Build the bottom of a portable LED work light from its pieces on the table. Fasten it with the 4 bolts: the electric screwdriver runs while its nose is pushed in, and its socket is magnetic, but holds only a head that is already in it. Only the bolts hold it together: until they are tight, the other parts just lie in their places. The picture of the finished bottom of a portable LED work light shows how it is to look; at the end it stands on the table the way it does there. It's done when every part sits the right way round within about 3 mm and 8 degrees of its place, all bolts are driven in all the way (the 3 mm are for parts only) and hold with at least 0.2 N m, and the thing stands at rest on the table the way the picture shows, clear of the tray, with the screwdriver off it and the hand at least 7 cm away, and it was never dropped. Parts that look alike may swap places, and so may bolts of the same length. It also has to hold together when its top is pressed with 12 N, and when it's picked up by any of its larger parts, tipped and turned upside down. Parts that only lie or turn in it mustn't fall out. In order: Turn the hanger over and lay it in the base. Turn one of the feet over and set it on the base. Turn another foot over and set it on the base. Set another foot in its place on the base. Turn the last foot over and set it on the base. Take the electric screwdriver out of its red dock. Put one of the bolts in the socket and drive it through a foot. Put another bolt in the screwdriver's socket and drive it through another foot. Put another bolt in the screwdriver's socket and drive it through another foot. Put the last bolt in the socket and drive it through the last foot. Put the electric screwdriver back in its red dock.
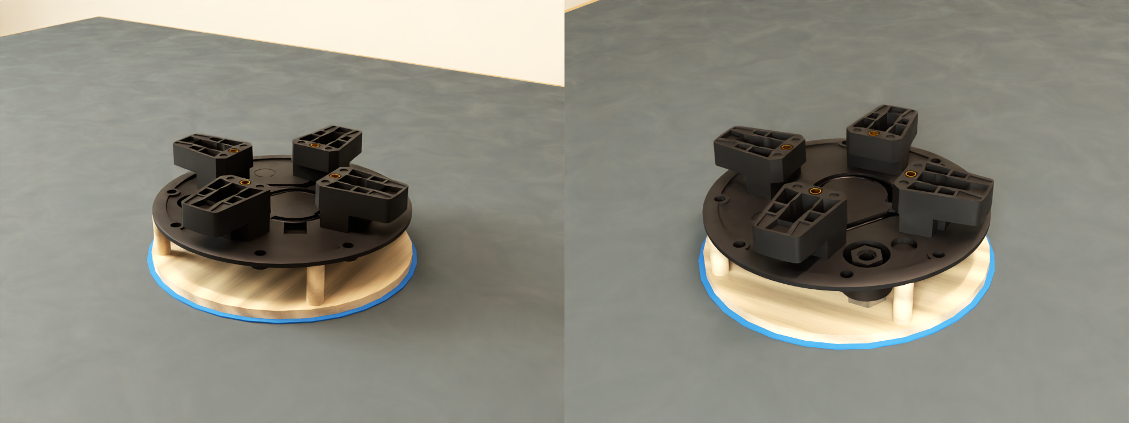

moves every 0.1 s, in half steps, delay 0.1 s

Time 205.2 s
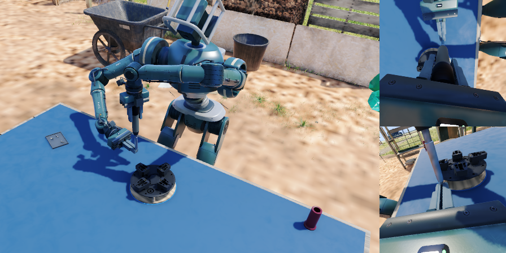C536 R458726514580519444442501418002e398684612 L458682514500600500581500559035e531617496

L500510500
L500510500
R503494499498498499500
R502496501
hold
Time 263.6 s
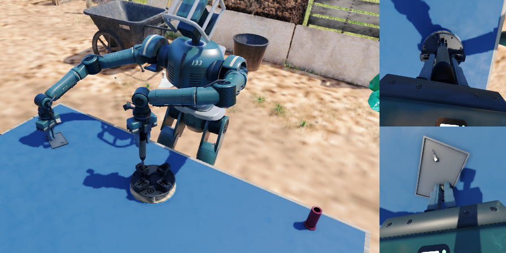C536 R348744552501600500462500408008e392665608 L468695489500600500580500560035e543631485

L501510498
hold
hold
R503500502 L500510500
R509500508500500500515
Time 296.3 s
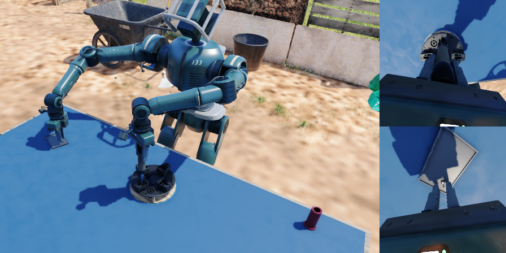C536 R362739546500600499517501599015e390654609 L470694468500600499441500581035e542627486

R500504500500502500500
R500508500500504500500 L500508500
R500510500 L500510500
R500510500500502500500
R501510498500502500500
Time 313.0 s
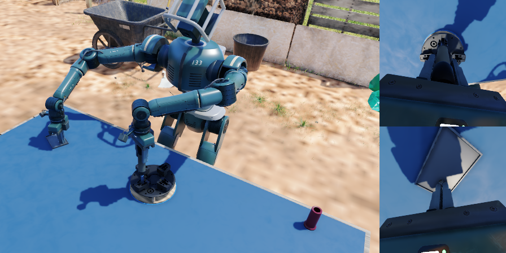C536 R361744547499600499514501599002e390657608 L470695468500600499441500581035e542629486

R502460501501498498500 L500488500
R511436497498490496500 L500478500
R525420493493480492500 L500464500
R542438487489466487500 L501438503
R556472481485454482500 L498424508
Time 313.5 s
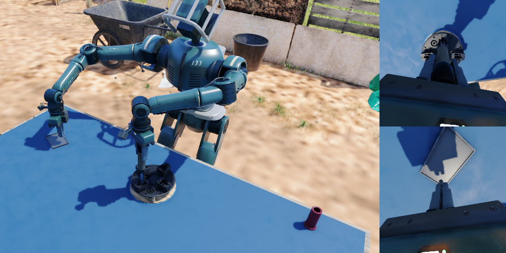C536 R364731546502600497507503600002e390652614 L470691467500600500441500581035e543627486

R562494480480450482500 L492438535
R562500480476450482500 L488464569
R562500480475450483500 L485482591
R564500481473450487500 L485492595
R564500481470450488500 L483498596
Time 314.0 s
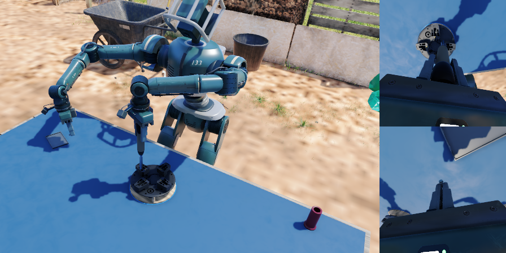C536 R380727541522596484464524590002e390653618 L468678481499600499441500581035e543619489

R562500480467452488500 L481496595
R562500480466454490500 L480494592
R560500479464454491500 L483496587e472480521
R562500480463456493500 L488500567
R562498480462458494500 L492504542
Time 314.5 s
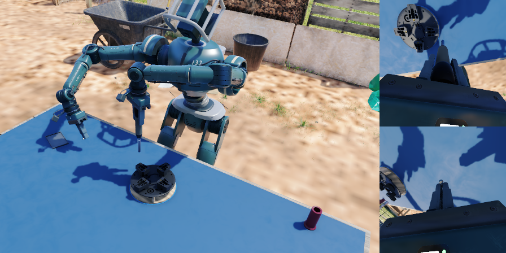C536 R398727535542586470433551554002e390656621 L463677506499600499441500581035e537615493

R562496480458458497500 L495504520
R563498483455460498500
R560498483455462498500e503514502
R559496481454464499500
R559496481453466501500
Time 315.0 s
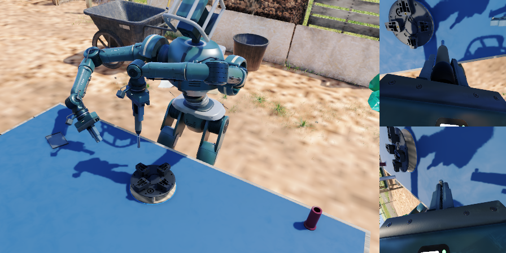C536 R415726530558570458424565501002e391661622 L462678512499600500441500581035e534614495

R561496482451468502500
R562494480449470501500
R562496480448472503500
R559496481447474504500
R558496482446476506500
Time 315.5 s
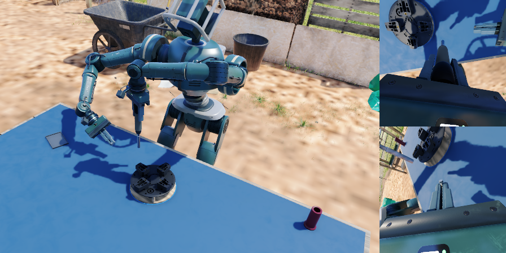C536 R432725524571549450430552451002e393669621 L462678512499600500441500581035e534614494

R558496482446480506500
R558496482446482506500
R562496480446484506500
R567498476450488506500e523552483
R559504473468494505500
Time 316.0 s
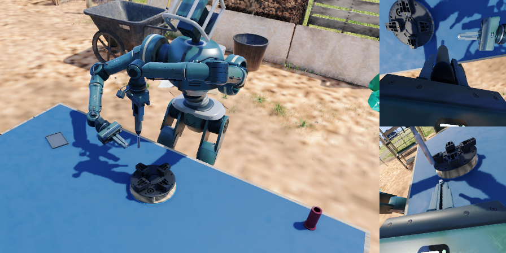C536 R448724519579526445440514421002e399682619 L462678512499600500441500581035e534614494

R544508475486498501500
R523504483
R507502495
hold
hold
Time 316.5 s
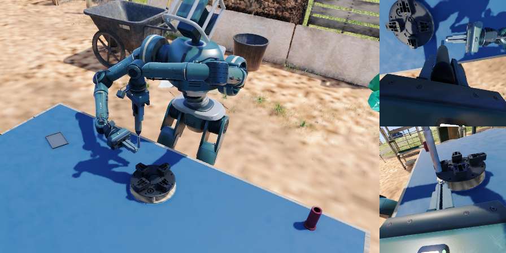C536 R458725514581518444443501418002e402689615 L462678512499600500441500581035e534614495

R500500500
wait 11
L494500506
L486504513
L483508513
L485512510
L493510505
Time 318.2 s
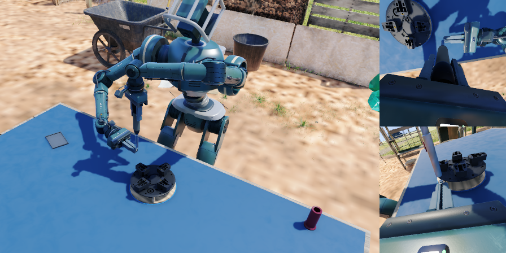C536 R458725514581519444443501418002e402689615 L459680514500600500441500581035e532615496

L498508503
L500506500
L500508500
L500508500
L500508500
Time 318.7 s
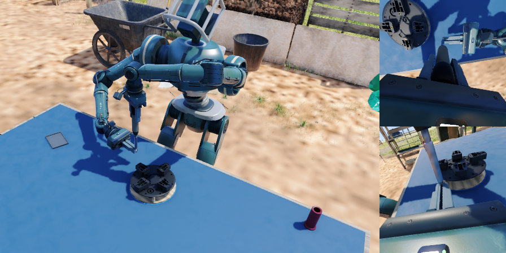C536 R458725514580519444442501418002e402689615 L458682515499600500441500581035e530616496

R501494498497498498500 L500508500
R501494498493500492500 L501510498
R501494498493500489500
R502494501493500489500 L502510501
R500494500492500491500 L502510501
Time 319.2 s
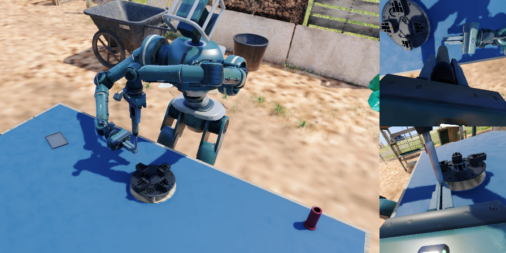C536 R458726514581515443443501418002e404691615 L458683514499600500441500581035e530617496

R503496499492500491500 L502510501
R503496499495500493500
hold
L500502500
L501498498
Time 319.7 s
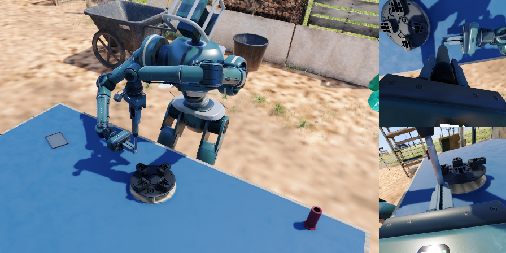C536 R458725513582507443442500418002e406694615 L458684514499600500441500580035e530617496

L503496499
R500498500 L503496499
hold
hold
hold
hold
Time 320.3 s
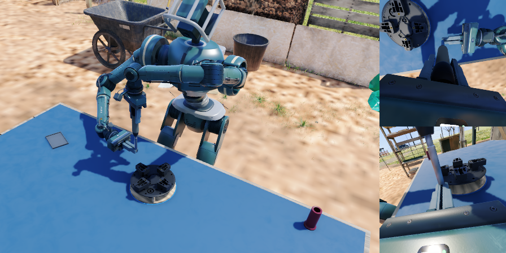C536 R458725513582507443443500418002e406694615 L458683514499600500441500581035e531617496

hold
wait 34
R500500500500500500514
R500500500500500500510
hold
hold
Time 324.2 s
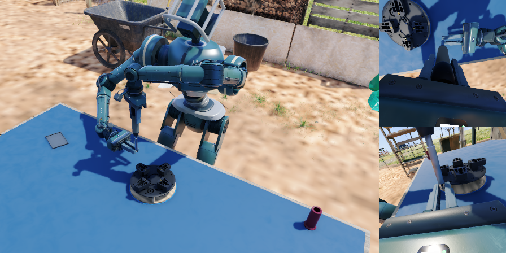C536 R458725513582507443443500418012e406694615 L458683514500600500441500581035e531617495

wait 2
R499500502
R487500511
R471500523502500501500 L500496500
R458498538509500512500 L506488497
R451492550518500524500 L518478489
R452488556528500536500 L533470478
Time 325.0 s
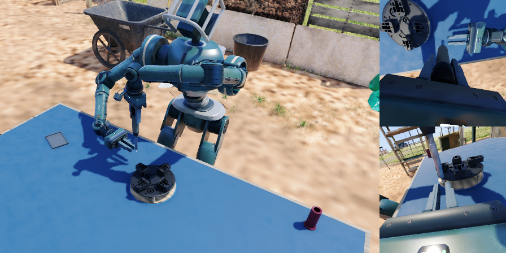C536 R453725518581512443443501418012e403690619 L459682514500600500441500581035e531616495

R460486555532500541500 L547470467
R462484552534500542500 L560480456
R462484552535500543500 L571492448
R461482553535500543500 L577500445501500498500e580498476
R460482555534502542500 L578500443
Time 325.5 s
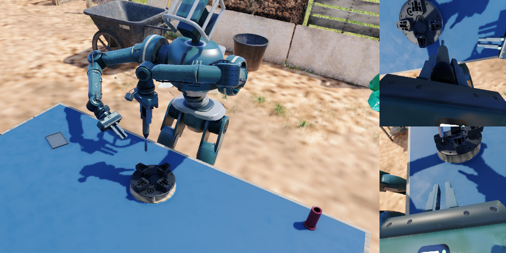C536 R441721533568556453442503419012e394666630 L473677504499600500441500581035e546614490

R458482554533502544500 L573500447
R456482553534502545500 L567502455
R454480552534504545500 L543518474
R455480555533504544500 L515534490
R457480556533502544500 L500538500
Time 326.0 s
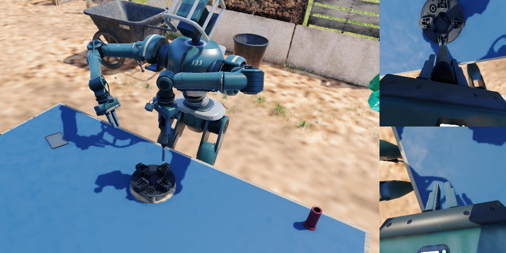C536 R429716548536590475438503421012e393655634 L491679491499600500441500581035e565616486

R459480553532502541500 L499532502
R467480541527502534500 L501520503
R478484531518500524500
R487492518511500513500
hold
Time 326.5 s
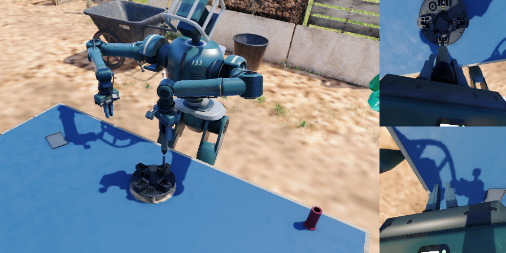C536 R419710561503600498436500423012e392653632 L491687491500600500441500581035e565620485

hold
hold
hold
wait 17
L498500499
L497502498
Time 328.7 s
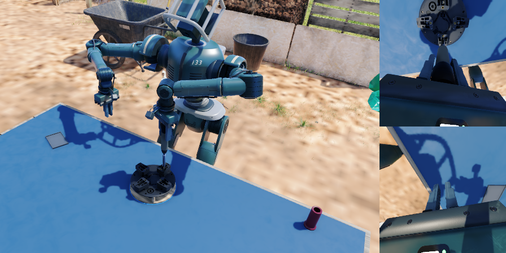C536 R419710561501600500436501423012e392653632 L491686491500600500441500581035e565620485

L497502498
L498502499
L500504500
L500506500
L500504500
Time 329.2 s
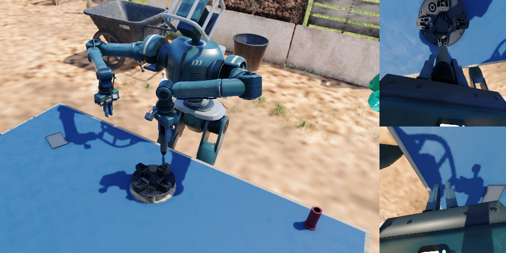C536 R419710561501600500436501423012e392653632 L490688491500600500441500581035e564620484

L500504500
L499506502
L501508503
L502508501
L501506498
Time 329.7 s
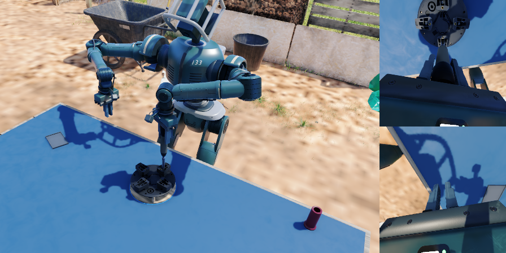C536 R419710561501600500436501423012e392653632 L490690491500600500441500581035e564621484

L500506500
L500506500
L500506500
L500504500e499496502
L500504500
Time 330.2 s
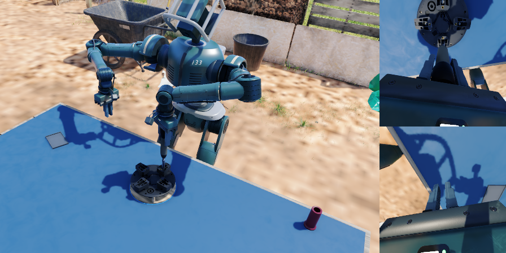C536 R419710561501600500436501423012e392653632 L490693491500600500441500581035e564622484

R500498500 L500504500
L500504500
R500500500 L500498500
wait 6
L500500500
L500506500
L500510500
